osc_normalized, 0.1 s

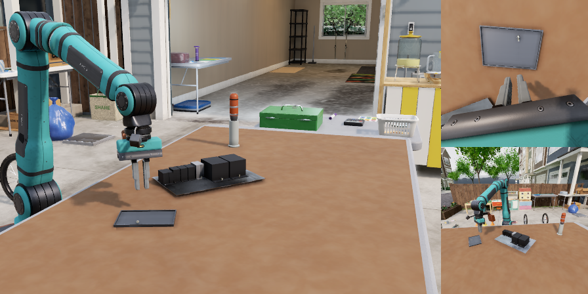R 610 -293 76, 4 -5 -100, -84 -55 -1, 13. Camera 1116 -1372 475, -25 94 -25, 97 26 0

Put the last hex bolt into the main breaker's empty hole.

[0.032, -0.105, -0.013, 0.017, 0.013, -0.021, 0.76]
